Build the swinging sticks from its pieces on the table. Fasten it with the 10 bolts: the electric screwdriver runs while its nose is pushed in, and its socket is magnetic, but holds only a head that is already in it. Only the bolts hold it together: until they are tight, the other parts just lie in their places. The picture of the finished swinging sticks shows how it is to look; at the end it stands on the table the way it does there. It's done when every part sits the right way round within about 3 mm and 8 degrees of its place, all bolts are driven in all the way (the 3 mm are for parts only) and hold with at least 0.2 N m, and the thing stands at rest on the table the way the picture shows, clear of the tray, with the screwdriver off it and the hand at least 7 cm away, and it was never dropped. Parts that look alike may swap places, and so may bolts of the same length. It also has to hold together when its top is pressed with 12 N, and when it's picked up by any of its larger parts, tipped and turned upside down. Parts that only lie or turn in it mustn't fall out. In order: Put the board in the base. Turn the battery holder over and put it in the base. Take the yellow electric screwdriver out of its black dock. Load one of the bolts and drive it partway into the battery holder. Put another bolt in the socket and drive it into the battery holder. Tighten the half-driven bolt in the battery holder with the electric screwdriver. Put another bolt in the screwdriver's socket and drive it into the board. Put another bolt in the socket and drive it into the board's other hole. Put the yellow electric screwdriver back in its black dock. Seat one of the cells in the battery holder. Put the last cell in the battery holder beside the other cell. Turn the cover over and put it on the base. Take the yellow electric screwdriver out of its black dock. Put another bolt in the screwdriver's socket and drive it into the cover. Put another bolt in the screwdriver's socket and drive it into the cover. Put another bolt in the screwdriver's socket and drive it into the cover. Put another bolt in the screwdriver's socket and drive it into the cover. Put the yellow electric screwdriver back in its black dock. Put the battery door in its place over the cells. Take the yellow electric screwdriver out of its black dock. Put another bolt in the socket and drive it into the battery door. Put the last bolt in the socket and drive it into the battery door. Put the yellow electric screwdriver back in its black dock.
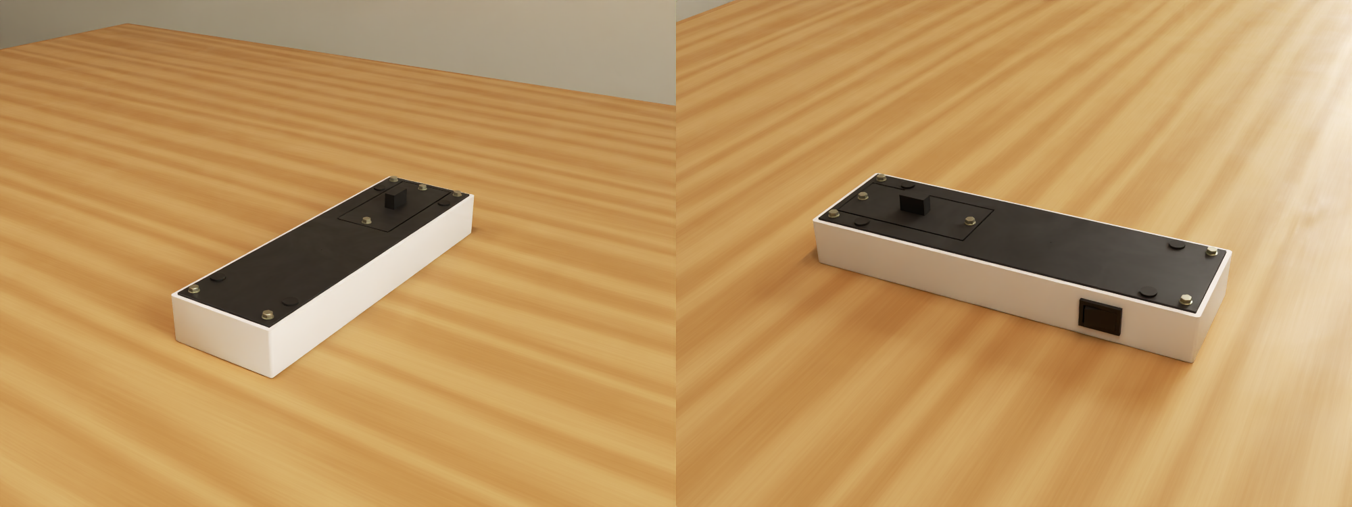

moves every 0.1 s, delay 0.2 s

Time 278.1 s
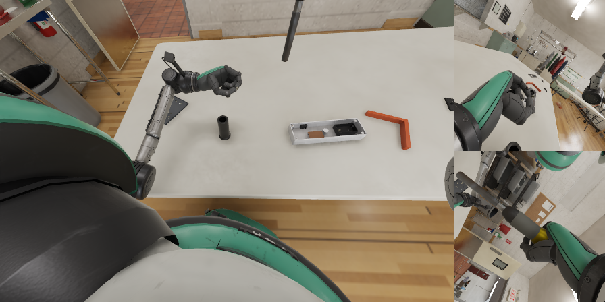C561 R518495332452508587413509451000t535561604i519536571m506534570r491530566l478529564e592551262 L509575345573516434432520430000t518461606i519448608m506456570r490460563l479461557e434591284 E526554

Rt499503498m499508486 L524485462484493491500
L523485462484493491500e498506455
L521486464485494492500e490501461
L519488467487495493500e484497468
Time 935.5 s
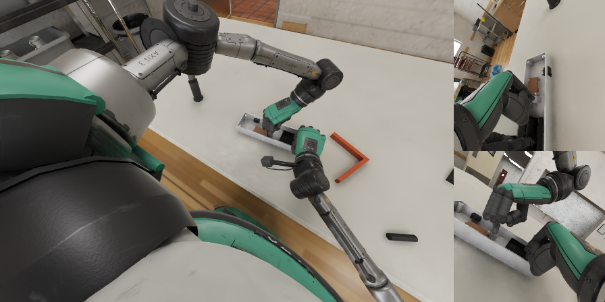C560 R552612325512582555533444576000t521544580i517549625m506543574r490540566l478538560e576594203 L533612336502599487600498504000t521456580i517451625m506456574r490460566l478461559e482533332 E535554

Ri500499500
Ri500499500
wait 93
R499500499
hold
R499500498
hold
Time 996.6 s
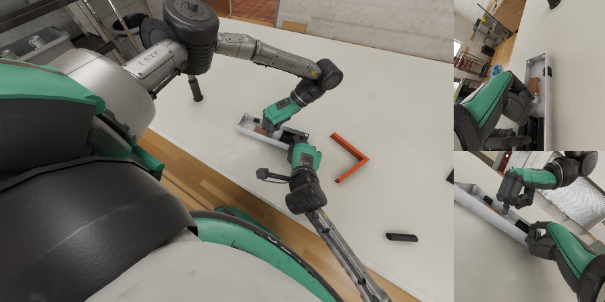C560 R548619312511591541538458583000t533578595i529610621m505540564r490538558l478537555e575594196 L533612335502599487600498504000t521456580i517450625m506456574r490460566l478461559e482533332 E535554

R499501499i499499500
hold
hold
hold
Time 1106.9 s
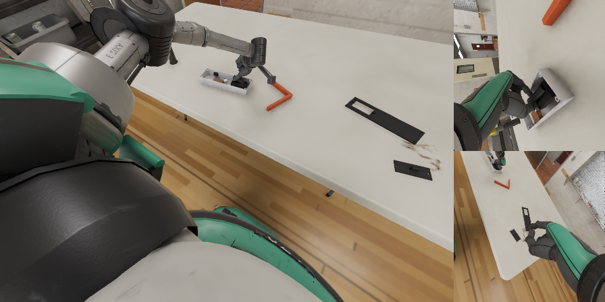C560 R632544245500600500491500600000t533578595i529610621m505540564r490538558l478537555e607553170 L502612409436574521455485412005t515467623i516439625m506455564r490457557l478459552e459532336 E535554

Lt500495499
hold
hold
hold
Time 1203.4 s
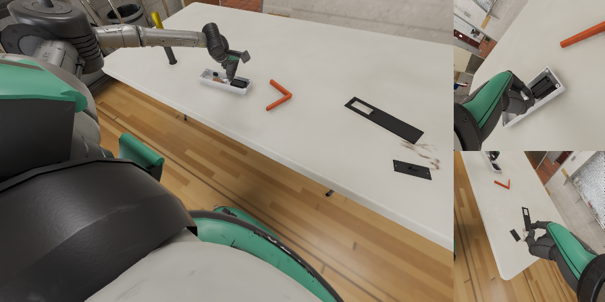C560 R632544245500600500491500600000t533578595i529610621m505540564r490538558l478537555e607553170 L495606400488599506451499413000t515458623i517448624m507455563r489457556l478458551e423529329 E535554

E389494
E388494
E409495
E443497
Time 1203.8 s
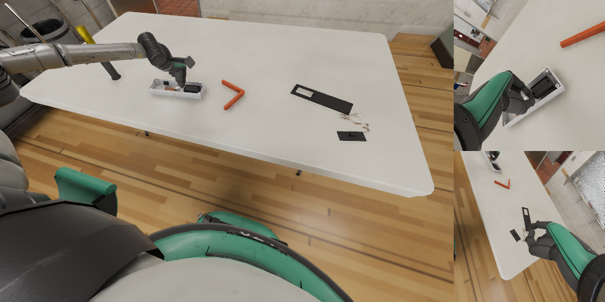C562 R622543280500600500462500592000t533578595i529610621m505540564r490538558l478537555e620552201 L446605388487599502479499402000t515458623i517448624m507455563r489457556l478458551e397528299 E515553

hold
hold
hold
hold
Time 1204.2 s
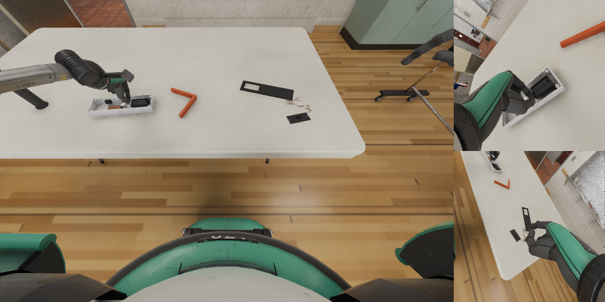C561 R604547319500600500436500577000t533578595i529610621m505540564r490538558l478537555e625557243 L404609370487599498509499400000t515458623i517448624m507455563r489457556l478458551e384533271 E500552

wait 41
Rt500492510i499499501m500499506
Rt496467526i497497502m500503528r500500502
Rt491442530i496497502m500530554r500501504l501501501
Rt484423518i496494503m501553552r500502506l501500502
Rt487445506i497494503m501561531l501501504
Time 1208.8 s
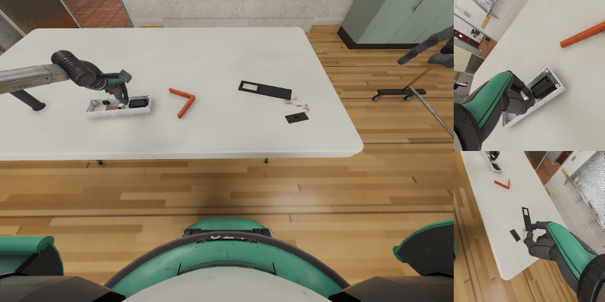C561 R603547320500600500435500576000t532569606i528609622m505538573r490538559l478537555e625557245 L402609369487599498510499401000t515458623i517448624m507455563r489457556l478458551e383533269 E500552

Rt491465497i498497501m501540508r500501503
Rt496486497i499501500m500520500
Rt498493498i500502499r500500501
Rl500501501
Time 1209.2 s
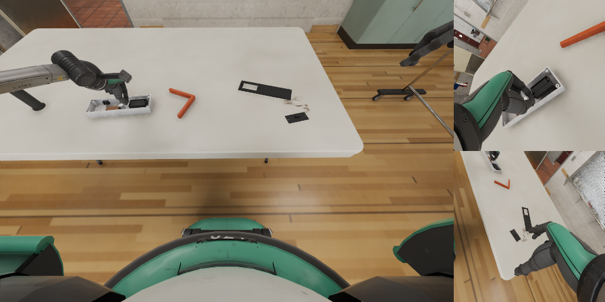C561 R603547320500600500435500576092t517495625i524604625m506600626r490540565l479538558e625557245 L402609369487599498510499401000t515458623i517448624m507455563r489457556l478458551e383533269 E500552

L500499499
L500496499
L500492500
L500487500
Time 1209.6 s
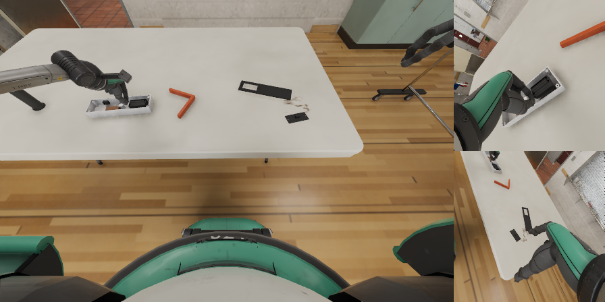C561 R603547321500600500435500576096t515488623i523602626m506606625r490540566l478539559e625557245 L402609368487599498510499401000t515458623i517448624m507455563r489457556l478458551e383533269 E500552

L500484500
L500485500
L500488500
L500493500
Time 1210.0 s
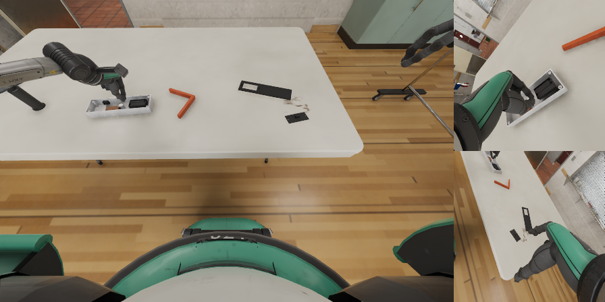C561 R603547320500600500435500576096t515488623i523602626m506606625r490540566l478539560e625557245 L402604369487599498510500401000t515458623i517448624m507455563r489457556l478458551e383532268 E500552

hold
hold
hold
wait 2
Lt501494498i501504498
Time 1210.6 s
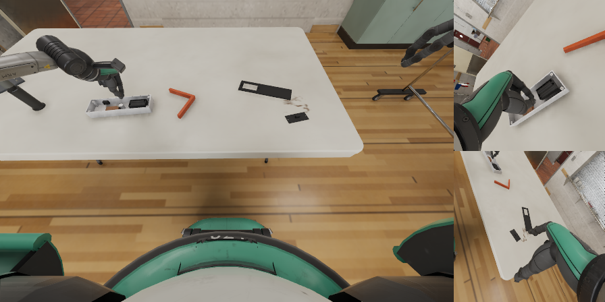C561 R603547320500600500435500576096t515488623i523602626m506606625r490540566l478539560e625557245 L402602369487599498510499401000t515458623i517448624m507455563r489457556l478458551e382531268 E500552

Lt503489491i501508498m500501501
Lt505487478i501505500m500500502r500500502l501500501
Lt506491465m499500505r500501503l501502504
Lt505497463i501504499m499501506r501503507l501503504
Lt503503475i500503499m500500506r501502507l499501504
Lt501504486m500500506l500502503
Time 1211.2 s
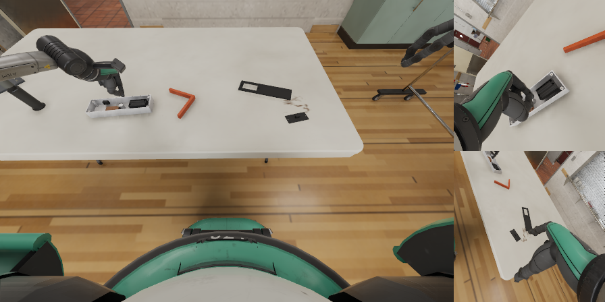C561 R603547320500600500435500576096t515488623i523602626m506606625r490540566l478539560e625557245 L402602369487599498510499401000t518452608i517446626m507455565r490458558l478459552e382531268 E500552

Li500504499m500500502r500499503l500501503
Lt500502497m500501503r500500502l500500504
Li500503499m500501502
Li500501500
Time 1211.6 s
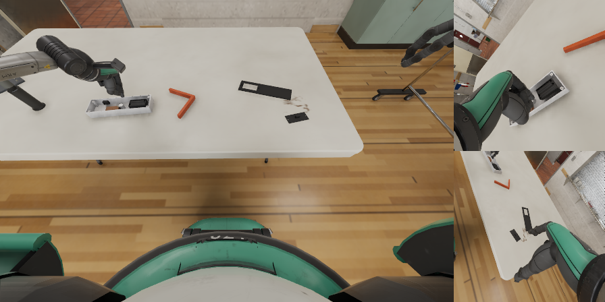C561 R603547320500600500435500576096t515488623i523602626m506606625r490540566l478539560e625557245 L402602369487599498510499401000t521455582i517449625m506456572r490460564l478462557e382531268 E500552

hold
hold
hold
R500500500 L501500499
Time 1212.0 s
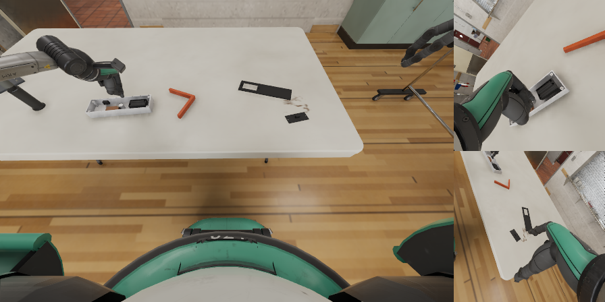C561 R603547321500600500435500576096t515488623i523602626m506606625r490540566l478539560e625557245 L402602369487599498510499401000t521456580i517453624m506457574r490460566l478461560e382531268 E500552

R498503502500502500500 L505500499500501500500
R496508506500504500500 L510500499500502499500
R492515511500507500500 L520500500501504499500
R489522516500511500500t500502501i500501500m500497500 L530500500501506499500
R486528521501514500500t500504501m500498500 L539500500501508499500
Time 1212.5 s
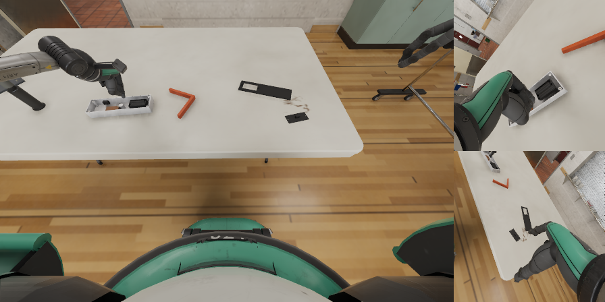C561 R602548322500600500437500578096t515488623i523602626m506606625r490540566l478539560e625557245 L404602368487599498509499400000t521456580i517453624m506457574r490460566l478461560e382531268 E500552

R484532524501517500500t500513503i500496501m500493501r500501498l501500498 L544500499501509498500e506497510
R483534525501518500500t500524504i500488502m500487501r500500497l501500497 L547501498501509498500
R482534526501518500500t500524503i500487502m500487500r500500497 L547500498502509498500
R481534526502517500500t501523501i500488501m500488500r500500497l501500497 L547500499502510498500
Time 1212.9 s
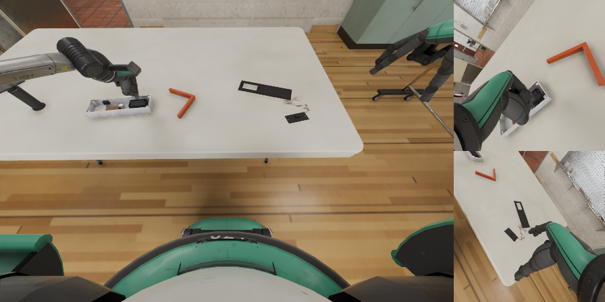C561 R597559329500600500453500588095t515493624i523601626m506603625r490540565l479539559e623561244 L419602368489599501499501400000t521456580i517453624m506457574r490460566l478461560e384531271 E500552

R481533527502518500500t501512499i500494500r500500497 L547500499501510497500
R482534527502518500500t500478497i500511498m500509500r500500502l500500503 L547500499501509497500
R482533527501518500500t499476497i500511497m500509499 L546499499501509498500
R482534526501518501500i500508498 L546500498501509498500e515498517
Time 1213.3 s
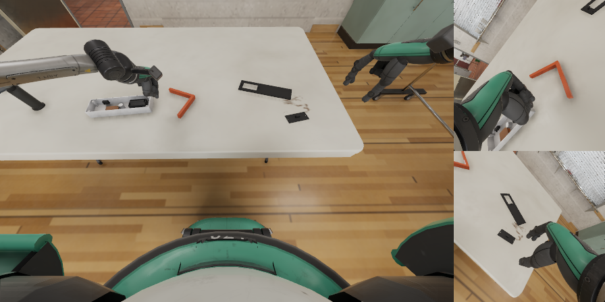C561 R590573340500600501475499597051t516521627i523586628m506588626r490540561l479539555e622563246 L438602368492600504486503401000t521456580i517453624m506457574r490460566l478461560e388531276 E500552

R482533526502518500500r500500502e479522521 L546501498501510498500
R482534526502518500500 L546501499502510498500
R481534525501518500500 L546501499502509498500
R483530523501516500500 L546500500502509497500
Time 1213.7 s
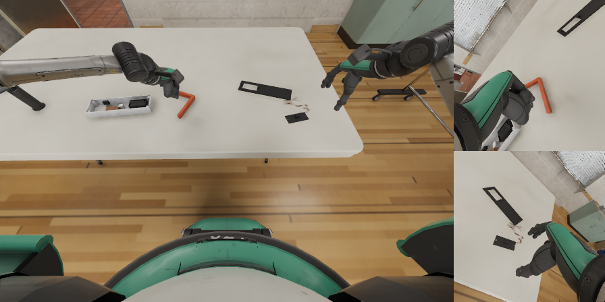C561 R583587351500600502500498600085t515497625i523596625m506597625r490540565l479539559e616570253 L457602367495600506473505404000t521456580i517453624m506457574r490460566l478461560e394531283 E500552

R486525520501513499500 L547500499501509497500
R491518514501510499500 L546500498501510498500
R494511509501507500500 L547500497501510498500
R498505504 L546500498502509498500
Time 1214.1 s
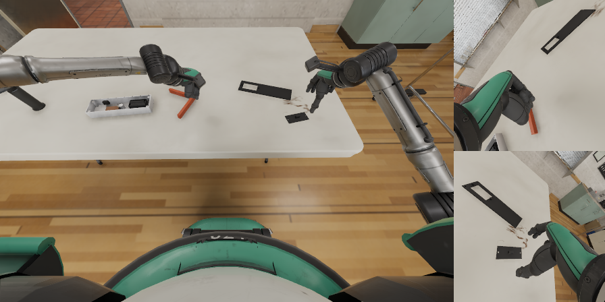C561 R576599360500600502522498598085t515497624i523596625m506597625r490540565l479539559e607578261 L475603367499600509461508408000t521456580i517453624m506457574r490460566l478461560e401532290 E500552

L547500498502509498500e526501515
L546501499502509498500
L547501499502509497500
L546501499501509497500
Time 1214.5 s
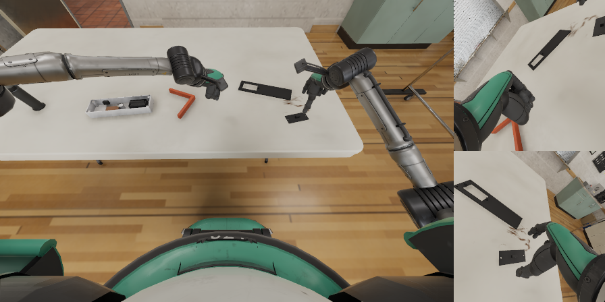C561 R575602363501600503528497596085t515497624i523596625m506597625r490540565l479539559e604579264 L494603367503599510450510414000t521456580i517453624m506457574r490460566l478461560e411533297 E500552

L546499499502510498500
L546499499502510498500
L546500498502509498500
L542500499501508498500
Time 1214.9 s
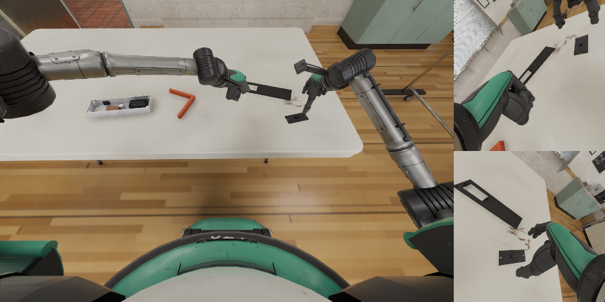C561 R575602363501600503528497596085t515497624i523596625m506597625r490540565l479539559e604579263 L513603367507599511439514422000t521456580i517453624m506457574r490460566l478461560e423535302 E500552

L536500499501507498500
L526500500501505498500
L516500500501503499500
L508499500
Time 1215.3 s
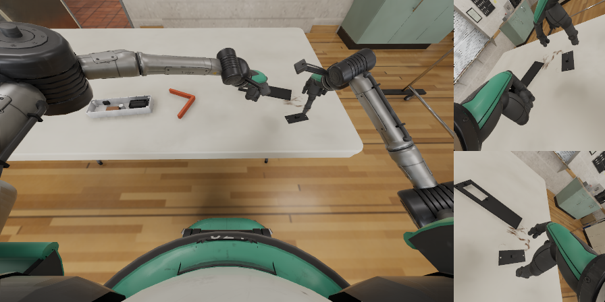C561 R575602363501600503528497596085t515497624i523596625m506597625r490540565l479539559e604579263 L530604366511599512431516430000t521456580i517453624m506457574r490460566l478461560e436537305 E500552

hold
hold
hold
hold
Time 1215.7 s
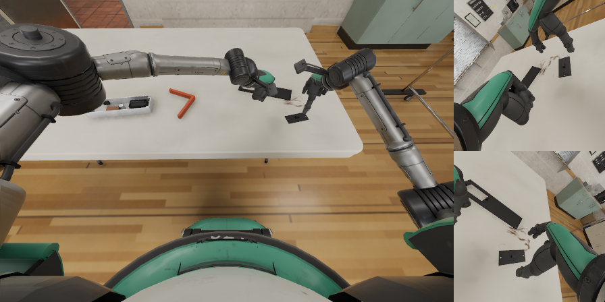C561 R575602363501600503528497596085t515497624i523596625m506597625r490540565l479539559e604579263 L535604366512599512429517432000t521456580i517453624m506457574r490460566l478461560e440538305 E500552

hold
B501500500
B505502500
B511506500
B519510500
B525513500
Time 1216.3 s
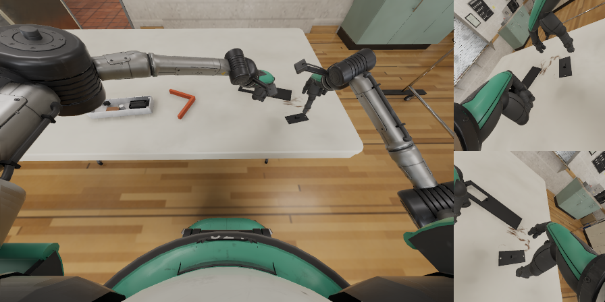C561 R575602363500600503528497596085t515497624i523596625m506597625r490540565l479539559e604579264 L535603367512598513429517432000t521456580i517453624m506457574r490460566l478461560e439538306 E500552

B530515500
B534517500
B537519500
B538520500
